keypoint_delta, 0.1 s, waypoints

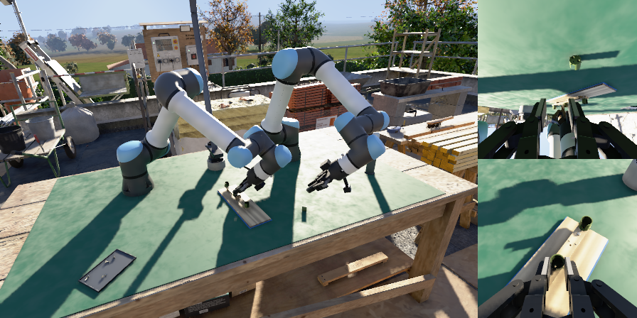R -32 624 1008, -64 71 31, 44 0 90, 19. L 269 571 924, -65 71 28, -39 1 -92, 31. Camera 676, -2 43 90, 100 5 0

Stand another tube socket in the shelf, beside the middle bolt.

R501501500492499487504500512 L500499501501502498500502498
